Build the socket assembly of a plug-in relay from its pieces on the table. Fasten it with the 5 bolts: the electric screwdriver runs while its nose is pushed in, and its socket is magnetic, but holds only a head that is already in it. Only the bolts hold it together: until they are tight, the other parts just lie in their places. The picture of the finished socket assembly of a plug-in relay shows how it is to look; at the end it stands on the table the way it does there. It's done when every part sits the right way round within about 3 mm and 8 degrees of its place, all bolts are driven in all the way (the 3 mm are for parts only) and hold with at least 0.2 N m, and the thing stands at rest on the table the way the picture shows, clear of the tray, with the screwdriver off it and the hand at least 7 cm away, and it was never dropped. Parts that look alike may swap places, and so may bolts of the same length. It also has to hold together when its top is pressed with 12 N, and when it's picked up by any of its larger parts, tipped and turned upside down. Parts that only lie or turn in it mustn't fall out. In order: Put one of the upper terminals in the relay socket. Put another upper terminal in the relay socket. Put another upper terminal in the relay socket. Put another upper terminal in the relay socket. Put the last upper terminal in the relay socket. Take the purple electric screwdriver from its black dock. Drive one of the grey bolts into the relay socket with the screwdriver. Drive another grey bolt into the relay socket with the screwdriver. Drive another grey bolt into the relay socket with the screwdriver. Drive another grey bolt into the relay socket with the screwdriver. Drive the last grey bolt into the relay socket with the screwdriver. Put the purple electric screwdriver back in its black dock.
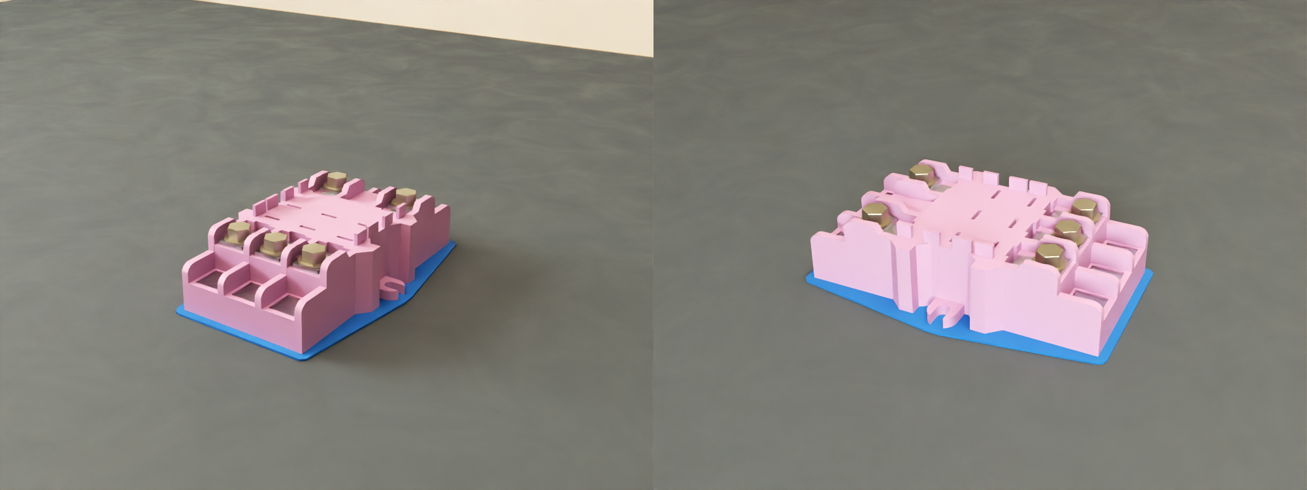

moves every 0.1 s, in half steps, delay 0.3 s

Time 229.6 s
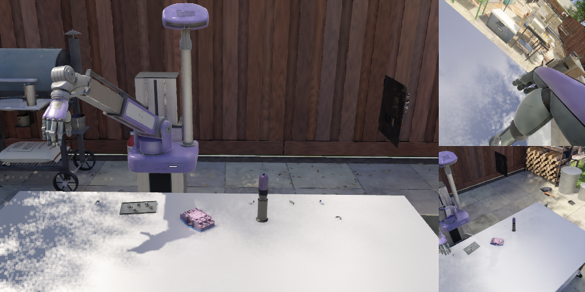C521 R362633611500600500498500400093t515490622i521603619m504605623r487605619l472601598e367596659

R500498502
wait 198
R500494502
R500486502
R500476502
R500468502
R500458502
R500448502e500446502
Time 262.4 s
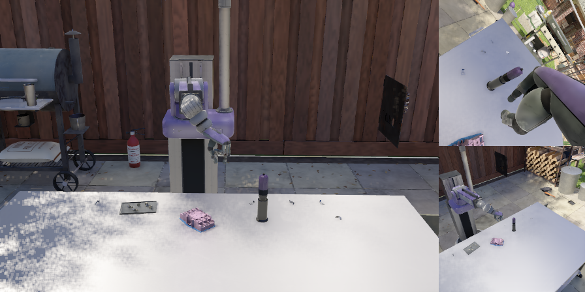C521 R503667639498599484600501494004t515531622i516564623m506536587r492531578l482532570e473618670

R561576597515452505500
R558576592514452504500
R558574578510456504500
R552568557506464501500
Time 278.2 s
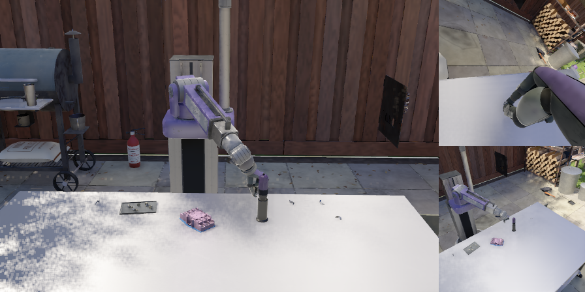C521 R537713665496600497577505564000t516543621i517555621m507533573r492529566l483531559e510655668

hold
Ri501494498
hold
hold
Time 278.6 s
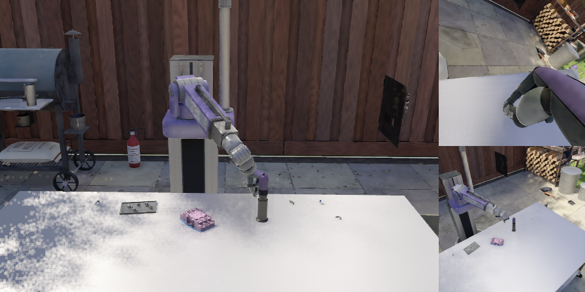C521 R537713665496600497577505564000t516543621i517555621m507533573r492529566l483531559e510655668

hold
hold
hold
hold
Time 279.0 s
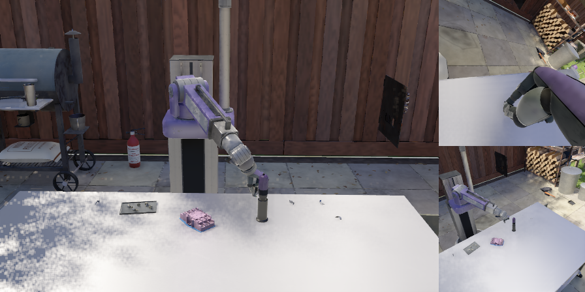C521 R537713665496600497577505564000t516542621i517554620m507533573r492529566l483531559e510655668

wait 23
R498494500
R498490500
R498484500
R500478502
R500478502
R500480500
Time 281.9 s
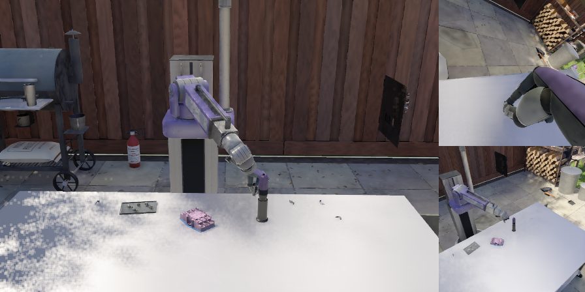C521 R537712665496600497577505564000t516542621i517554620m507533573r492529566l483531559e510654668

R500486500
hold
hold
hold
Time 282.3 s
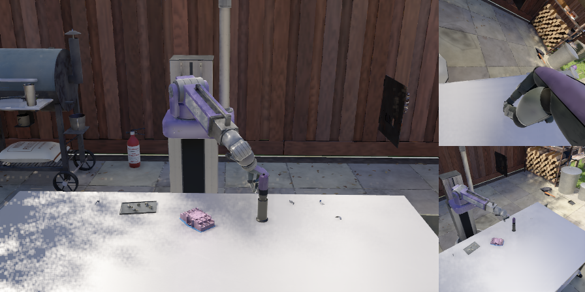C521 R538708665496600497577505564000t516542621i517554620m507533573r492529566l483531559e510651668

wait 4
B501503500
B503513500
B506529500
B508543500
B510551499
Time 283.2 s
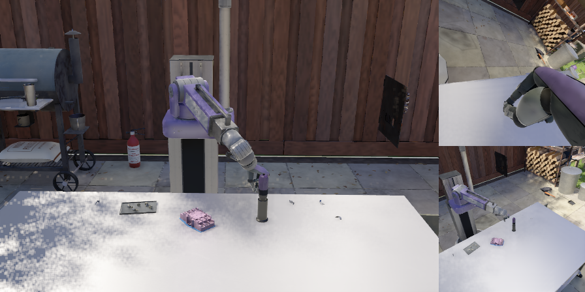C521 R538708665497600497577505564000t516542621i517554620m507533573r492529566l483531559e510651668

B509549499
B508540500
B505525500
hold
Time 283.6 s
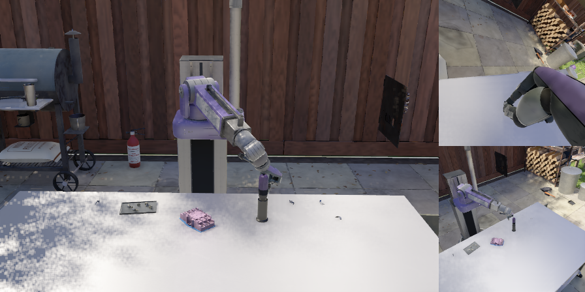C521 R553708661496600497577505564000t516542621i517554620m507533573r492529566l483531559e525651664

hold
hold
hold
hold
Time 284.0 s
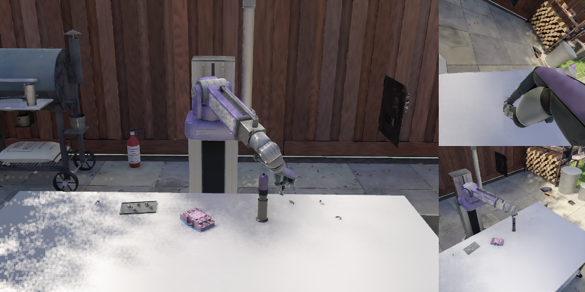C521 R565708658496600497577505564000t516542621i517554620m507533573r492529566l483531559e536650662

hold
hold
R498498500
hold
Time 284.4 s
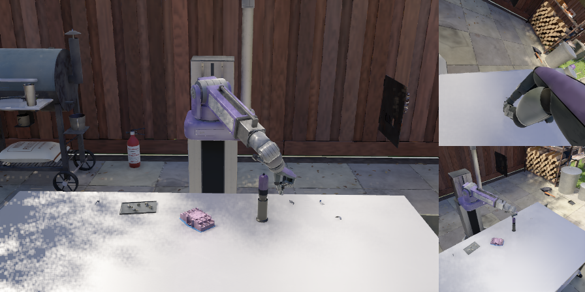C521 R565708659496600497577505564000t516542621i517554620m507533573r492529566l483531559e537651662

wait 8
R498494500
R494480499498504500500
R486460496496510501500
R478434488491516503500
R468414483489520504500
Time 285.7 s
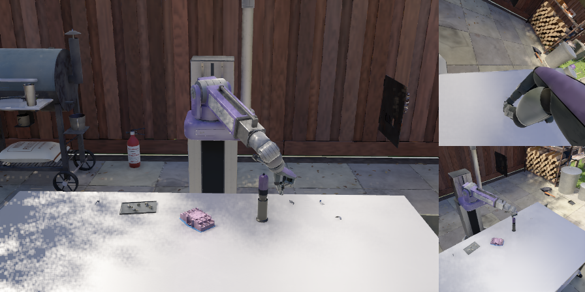C521 R565707658496600497577505564000t516542621i517554620m507533573r492529566l483531559e537650661

R461400478485526506500
R460396473481532507500
R462400462477538506500
R460406447475544506500
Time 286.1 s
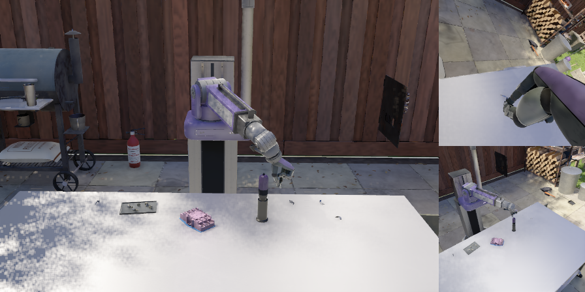C521 R561696656494600492583509556000t516542621i517554620m507533573r492529566l483531559e532640664

R456410432474548508500
R450416431478548513500
R438424446483550520500
R427436464488554524500
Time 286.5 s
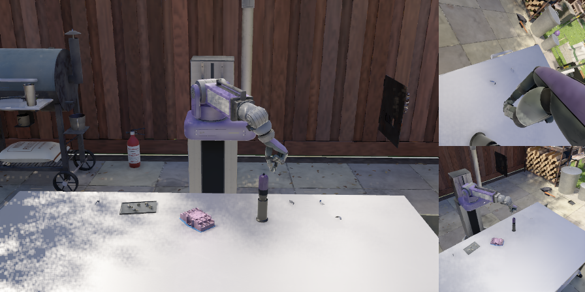C521 R553676648486597480593519531000t516542621i517554620m507533573r492529566l483531559e525622669

R416452479493556529500
R412468482499558534500
R412480478501560535500
R418488469501560535500
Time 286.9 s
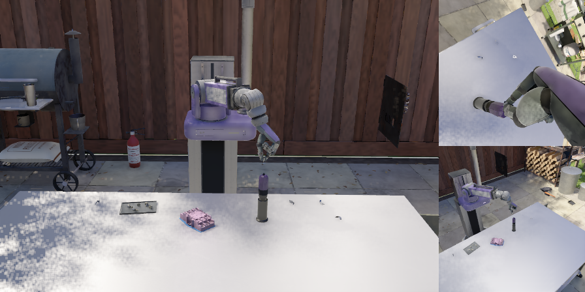C521 R540661637468592477595532495000t516542621i517554620m507533573r492529566l483531559e522609669

R419494461501560535500
R422502453503560535500
R421512447505560535500
R422524445507560535500
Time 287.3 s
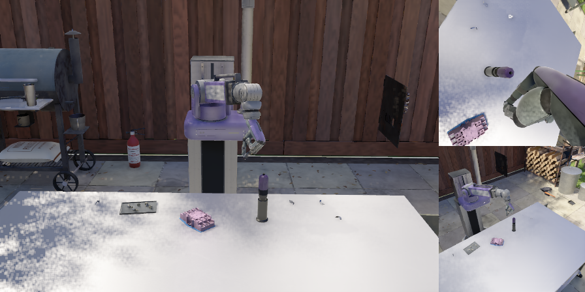C521 R522656633443582496576551459000t516542621i517554620m507533573r492529566l483531559e521604666

R423538449509558532500
R425556452511556530500
R426574456514550527500
R432588459515546523500
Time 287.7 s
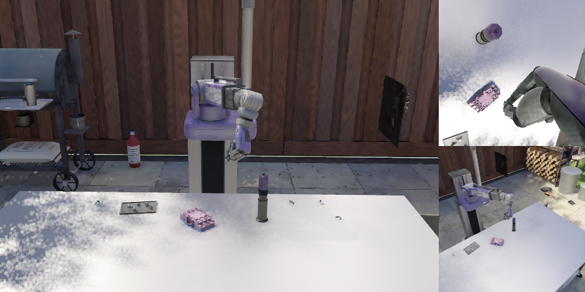C521 R507657624430567526540566437000t516542621i517554620m507533573r492529566l483531559e521608650

R441598464513542518500
R450602468512536514500
R456602471512532512500
R461596476511526510500
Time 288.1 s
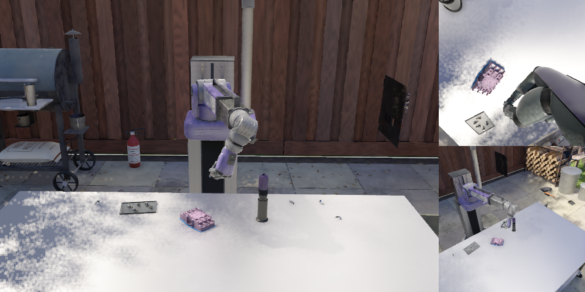C521 R492671616434550556503577436000t516542621i517554620m507533573r492529566l483531559e516623628

R471582481507520507500
R482564487503514505500
R489538494
R494520499500502500500
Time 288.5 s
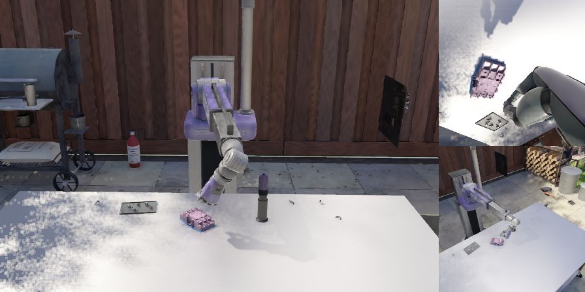C521 R484691610446538575481582445000t516542621i517554620m507533573r492529566l483531559e509644611

hold
hold
hold
hold
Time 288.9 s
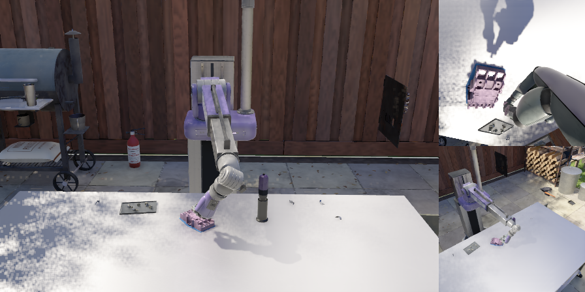C521 R481700609450535579476582448000t516542621i517554620m507533573r492529566l483531559e507653607

R498498502
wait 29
R499504504
R499514508500500502500
R498522510
R497524508500500502500
